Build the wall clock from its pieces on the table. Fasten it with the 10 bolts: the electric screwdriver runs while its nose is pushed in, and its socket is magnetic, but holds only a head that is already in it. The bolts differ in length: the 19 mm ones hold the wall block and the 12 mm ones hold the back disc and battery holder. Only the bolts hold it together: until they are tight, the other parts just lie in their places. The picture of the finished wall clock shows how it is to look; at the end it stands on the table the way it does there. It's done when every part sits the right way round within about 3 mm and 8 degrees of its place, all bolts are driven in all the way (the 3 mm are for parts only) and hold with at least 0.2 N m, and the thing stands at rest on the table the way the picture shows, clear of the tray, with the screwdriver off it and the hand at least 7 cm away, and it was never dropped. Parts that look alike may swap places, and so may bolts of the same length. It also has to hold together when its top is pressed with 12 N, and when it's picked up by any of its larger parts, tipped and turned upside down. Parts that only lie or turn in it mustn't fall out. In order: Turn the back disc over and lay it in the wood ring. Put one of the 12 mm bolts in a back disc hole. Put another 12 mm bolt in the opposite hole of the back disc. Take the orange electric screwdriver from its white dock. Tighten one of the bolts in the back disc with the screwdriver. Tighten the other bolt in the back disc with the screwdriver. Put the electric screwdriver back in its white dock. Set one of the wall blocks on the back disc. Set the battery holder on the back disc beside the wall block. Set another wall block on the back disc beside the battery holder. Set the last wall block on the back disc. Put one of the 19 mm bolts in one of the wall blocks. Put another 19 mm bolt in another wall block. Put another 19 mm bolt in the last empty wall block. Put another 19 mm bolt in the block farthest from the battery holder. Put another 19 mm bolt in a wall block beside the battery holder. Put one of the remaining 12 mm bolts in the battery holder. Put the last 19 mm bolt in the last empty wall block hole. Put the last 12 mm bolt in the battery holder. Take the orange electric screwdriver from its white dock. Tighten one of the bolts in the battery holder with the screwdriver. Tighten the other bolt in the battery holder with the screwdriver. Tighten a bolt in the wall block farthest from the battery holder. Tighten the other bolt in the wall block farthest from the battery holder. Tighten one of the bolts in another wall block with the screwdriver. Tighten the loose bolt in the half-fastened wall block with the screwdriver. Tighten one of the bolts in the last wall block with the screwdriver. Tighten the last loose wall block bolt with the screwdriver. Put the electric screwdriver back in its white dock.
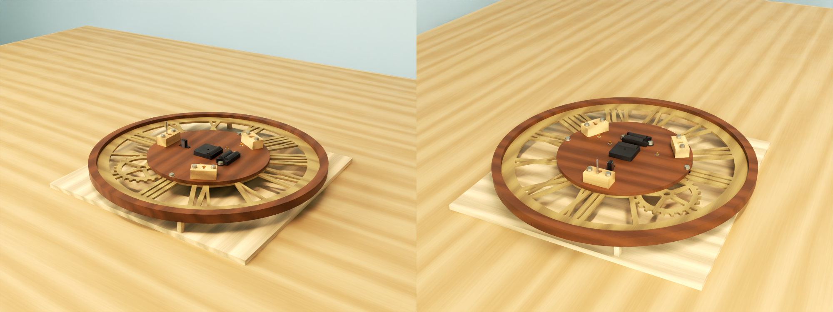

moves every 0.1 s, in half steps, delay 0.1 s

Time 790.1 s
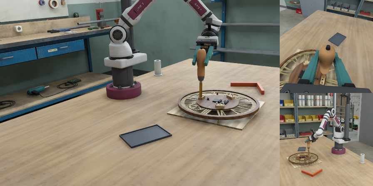C518 R554561512460551423411500546034

hold
hold
hold
hold
hold
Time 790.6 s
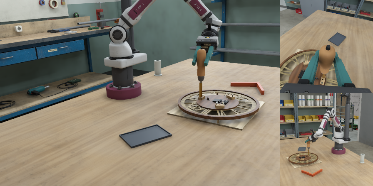C518 R554561512460551423411500546034

hold
hold
hold
hold
R498502499
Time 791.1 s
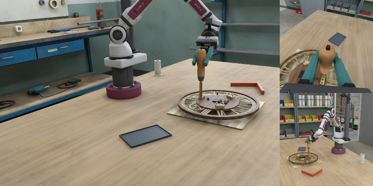C518 R554561512460551423411500546034

R498498496504500498500
R498494490508500499500
R498498483515500497500
R498504478520500498500
R497506475522500498500
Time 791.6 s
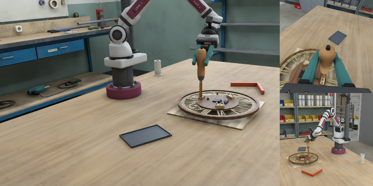C518 R553561509461557428411497546034

R496506473522500498500
R496508473522500498500
R497510475522500498500
R498510478521498496500
R498508480517498495500
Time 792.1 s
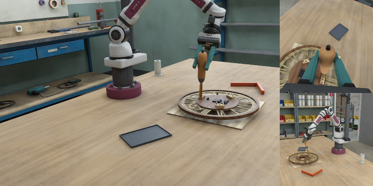C518 R552563502462572442411489545034

R498502486513500497500
R499494492
R501484496503500500500
R501480498
R500486500
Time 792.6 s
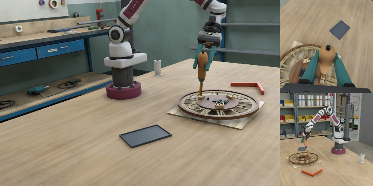C518 R552562499463577448411487544034

hold
hold
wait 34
R501488498
R505474497497500500500
R513466490489500501500
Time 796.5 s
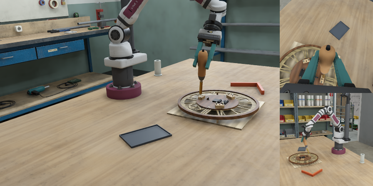C518 R552561499463577448411487544034

R521468481479500501500
R528466471472500503500
R532462470469500503500
R532464470469500503500
R528468471472500503500
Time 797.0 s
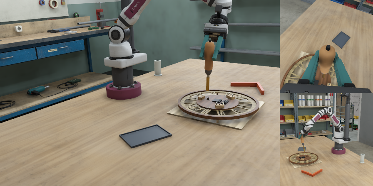C518 R558552494462565435411494546034

R522474479478500502500
R516482487484500500500
R509490492492500501500
hold
hold
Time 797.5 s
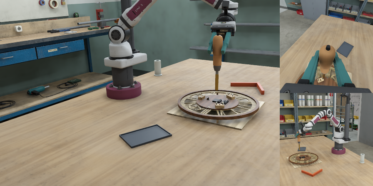C518 R563546489460552424412500547034

R500498500
hold
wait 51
R500506500
R500512500
R500516500
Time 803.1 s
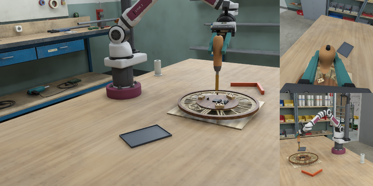C518 R563547488460552424412500547034

R500518500
R500518500
R500516500
R501516498
R501516498
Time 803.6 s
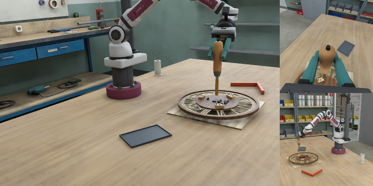C518 R563551488460552424411500547034

R500518500
R500518500
R500516500
R500516500
R500510500
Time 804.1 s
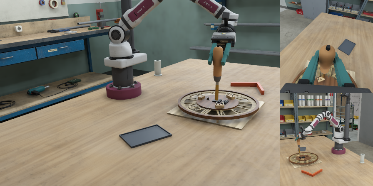C518 R563556488460552424412500547034

R500504500
hold
hold
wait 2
R500502500
R500504500
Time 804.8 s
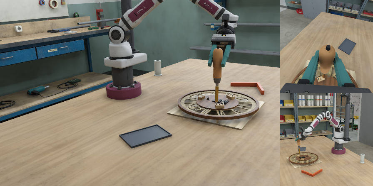C518 R563557488460552424411500547034

R500506500
hold
hold
hold
hold
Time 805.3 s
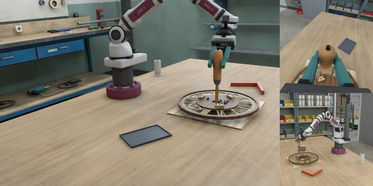C518 R563559488460552424411500547034

hold
hold
R500500503
hold
hold
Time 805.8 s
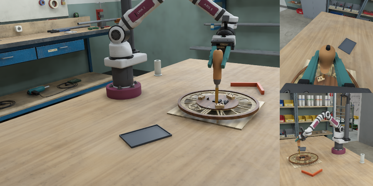C518 R563559488460552424411500547034

hold
hold
hold
hold
R502500501
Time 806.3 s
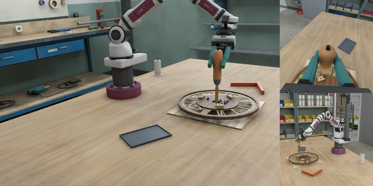C518 R563559488460552424411500547034

R502504501
R500508500
R500510500
hold
hold
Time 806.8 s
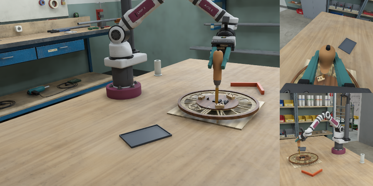C518 R563559488460552424411500546034

R499506502
hold
R500506500
R500508500
hold
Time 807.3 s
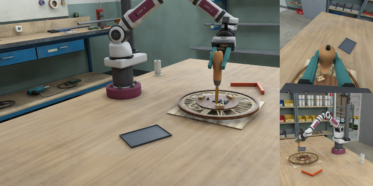C518 R563560488460551424411500546034

hold
hold
hold
hold
R499508502
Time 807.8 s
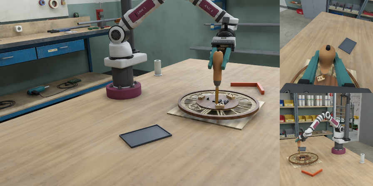C518 R563560488460551424411500546034

hold
hold
hold
hold
hold
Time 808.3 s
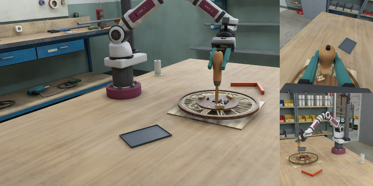C518 R563560488460551424411500546034

R500508500
hold
hold
hold
hold
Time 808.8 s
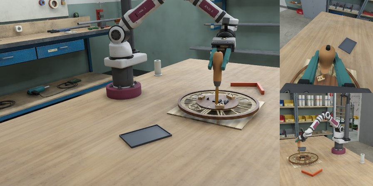C518 R563560488460551424411500546034

hold
R497508500
hold
hold
R500506500500500500500
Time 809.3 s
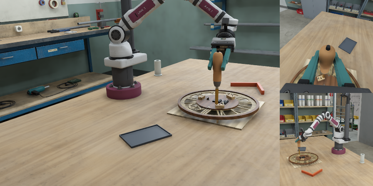C518 R563561488461552424411501546034

hold
hold
hold
R500508500
hold
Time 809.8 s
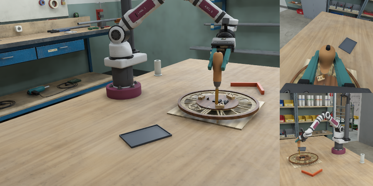C518 R563561488461551424411500546034

hold
hold
hold
hold
hold
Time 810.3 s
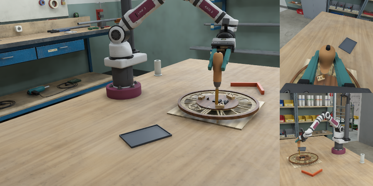C518 R563561488460551424411500546034

hold
R498508499
hold
hold
hold
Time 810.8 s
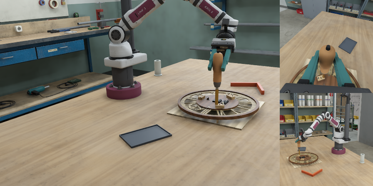C518 R563561488461551424411500546034

hold
hold
hold
hold
R499508502
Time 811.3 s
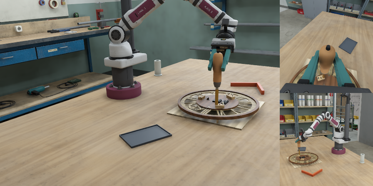C518 R563561488461551424411500546034

hold
hold
hold
hold
R498508499
hold
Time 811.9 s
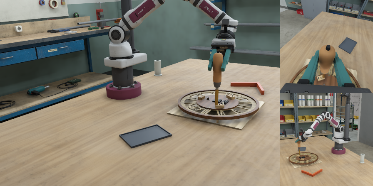C518 R563561488461551424411501546034

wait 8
R498506499
R498500496504500498500
R496496492507500498500
R495500483514500496500
R492506478518500494500
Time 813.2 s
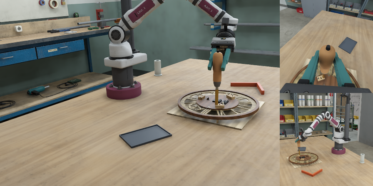C518 R563561487461553425411500546034

R492508475521500494500
R492510475521500494500
R493512474522500495500
R492512475521500494500
R492512475518500494500
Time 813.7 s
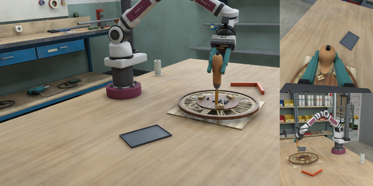C518 R561562481464569437412496546034

R494510479517500495500
R495506483511498496500
R498498490505498497500
R498486496
R500480500
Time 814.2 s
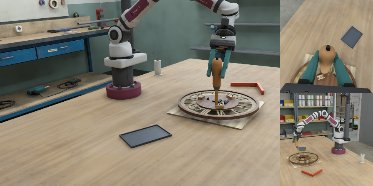C518 R559564476468579447411494545034

R500484500
hold
hold
hold
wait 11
R500498500502500501500
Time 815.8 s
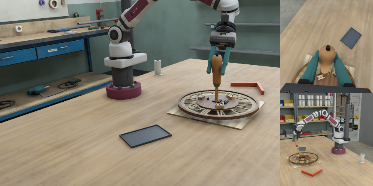C518 R559562476468579447411494545034

hold
hold
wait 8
R503496503497500500500
R510488510492500501500
R515476520485500503500
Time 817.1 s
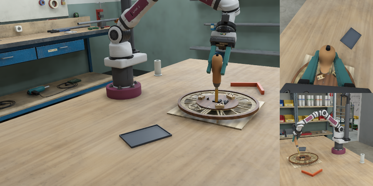C518 R560561476468578447411494545034

R522462530477500507500
R528452535471500510500
R531450538468500510500
R529456534471500510500
R523466526478500508500
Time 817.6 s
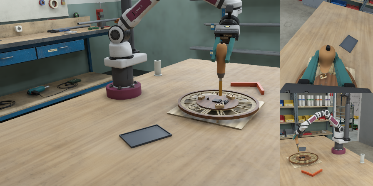C518 R566552484463563432411498546034

R516478515486500504500
R507488508
R502496501
hold
R500500500
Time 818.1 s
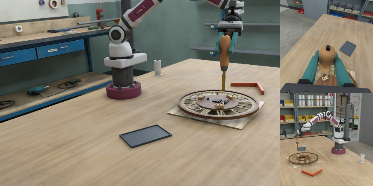C518 R569547488461553425411500546034

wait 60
R500500500
R500506500
R500514500
R500518500
R500518500
R500516500
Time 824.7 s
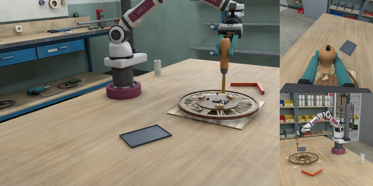C518 R569549488461553425411500546034

R500516500
R500516500
R500518500
R500518500
R500516500
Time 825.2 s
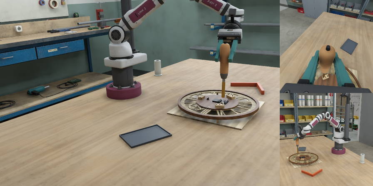C518 R569554487461554425411500546034

R499516502
R499514502
R500508500
hold
hold
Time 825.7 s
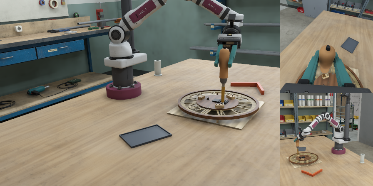C518 R569558488461554425411500546034

hold
hold
R502500501
hold
R503500500
R503498500
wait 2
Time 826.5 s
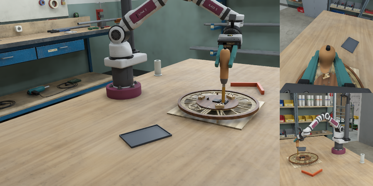C518 R569558487461554425411500546034

hold
hold
R498498499
hold
hold
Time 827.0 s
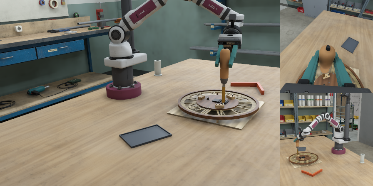C518 R569558487461554425411500546034

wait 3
R500500500
R500502500
R500506500
R499508502
R499510502
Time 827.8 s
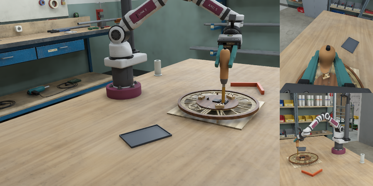C518 R569559487461553425411500546034

hold
R500506500500502500500
hold
hold
R500506500
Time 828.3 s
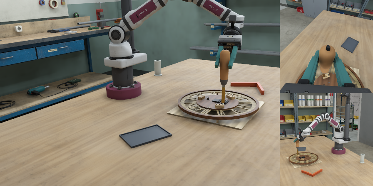C518 R569559487461553425411500546034

R500506500
hold
R498506499
R500506500
R500506500
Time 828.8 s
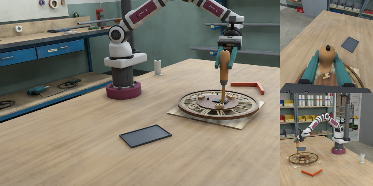C518 R569560487461553425411500546034

hold
R498506499
hold
R500508500
hold
